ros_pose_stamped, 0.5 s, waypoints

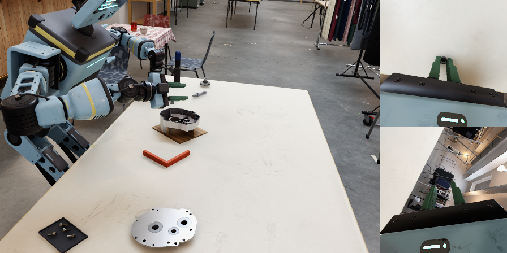R 601 -211 1041, 76 63 -15, -27 52 81, 35. L 311 453 778, 0 0 -100, 0 -100 0, 16. Base. Camera 817 -1297 1446, -15 89 -44, 98 19 5
right_pose: {position: {x: 0.6007, y: -0.2110, z: 1.0408}, orientation: {x: 0.101, y: 0.751, z: 0.478, w: 0.445}}
right_gripper: {position: 0.0348}
left_pose: {position: {x: 0.3110, y: 0.4531, z: 0.7781}, orientation: {x: 1.000, y: -0.002, z: 0.000, w: 0.001}}
left_gripper: {position: 0.0159}
base: {forward: 0.0000, left: 0.0000, turn_left: 0.000}

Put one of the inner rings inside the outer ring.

right_pose: {position: {x: 0.5378, y: -0.1239, z: 1.0451}, orientation: {x: -0.095, y: 0.671, z: 0.613, w: 0.407}}
left_pose: {position: {x: 0.3113, y: 0.4532, z: 0.7781}, orientation: {x: 1.000, y: -0.001, z: 0.000, w: 0.001}}
left_gripper: {position: 0.0004}
base: {forward: 0.0000, left: -0.0001, turn_left: 0.000}
